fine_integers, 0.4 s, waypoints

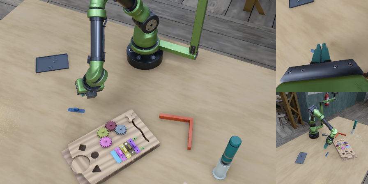R 348 -106 73, -19 -46 -87, -71 67 -20, 6. Camera 936 397 993, -57 -26 -78, -42 91 0
34830,-10593,7308,10142,-25305,5234,616

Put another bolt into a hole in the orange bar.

36755,-5723,7468,17448,-21704,3733,0
